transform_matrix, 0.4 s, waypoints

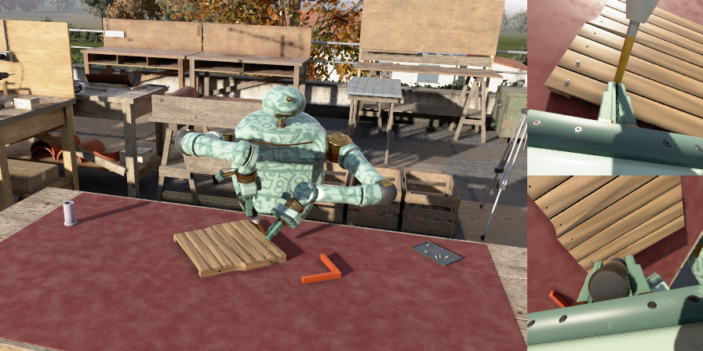R 576 -126 176, -24 6 -97, -95 -21 22, 32. L 527 -51 53, 45 -65 -62, -82 -57 0, 2. Base. Camera 2092 -129 826, -94 3 -33, 2 100 3
right matrix: 0.186 -0.953 -0.240 0.576 -0.977 -0.206 0.061 -0.126 -0.107 0.223 -0.969 0.176; gripper: 0.032
left matrix: 0.353 -0.819 0.452 0.527 -0.505 -0.574 -0.645 -0.051 0.788 0.000 -0.616 0.053; gripper: 0.002
base: 0.000 0.000 0.000

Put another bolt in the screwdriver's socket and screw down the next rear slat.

right matrix: 0.186 -0.952 -0.241 0.577 -0.976 -0.207 0.063 -0.126 -0.110 0.224 -0.968 0.177; gripper: 0.000
left matrix: 0.353 -0.819 0.452 0.526 -0.505 -0.573 -0.645 -0.050 0.788 0.000 -0.616 0.054; gripper: 0.013
